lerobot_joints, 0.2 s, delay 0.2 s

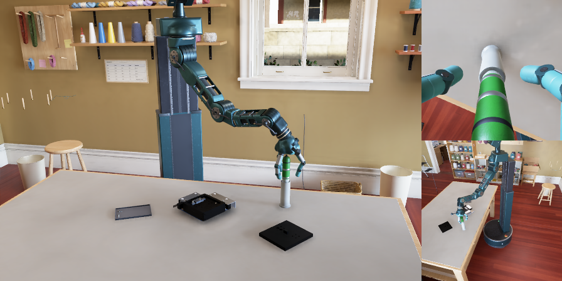R joints -30 42 58 21 -66 146, 564 317 912, 0 0 -100, -49 -87 0, 75, tips 0 -46 153, 40 23 153, -40 23 152. Torso joints 726. Base. Camera 1959 -369 1548, -92 24 -30, 26 96 -3
{"j1.pos": -29.6, "j2.pos": 42.0, "j3.pos": 58.3, "j4.pos": 21.2, "j5.pos": -66.3, "j6.pos": 146.2, "grip.pos": 51, "thumb_x.pos": 0.0, "thumb_y.pos": -46.0, "thumb_z.pos": 152.5, "index_x.pos": 39.6, "index_y.pos": 22.9, "index_z.pos": 152.5, "middle_x.pos": -39.5, "middle_y.pos": 22.8, "middle_z.pos": 152.3, "t1.pos": 726.1, "forward.pos": 0.0, "left.pos": 0.0, "turn_left.pos": 0.0}

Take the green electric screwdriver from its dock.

{"j1.pos": -29.6, "j2.pos": 41.7, "j3.pos": 56.9, "j4.pos": 21.5, "j5.pos": -64.8, "j6.pos": 145.4, "grip.pos": 27, "thumb_x.pos": 0.0, "thumb_y.pos": -28.6, "thumb_z.pos": 148.9, "index_x.pos": 18.8, "index_y.pos": 11.1, "index_z.pos": 146.9, "middle_x.pos": -19.2, "middle_y.pos": 11.1, "middle_z.pos": 146.8, "t1.pos": 726.1, "forward.pos": 0.0, "left.pos": 0.0, "turn_left.pos": 0.0}
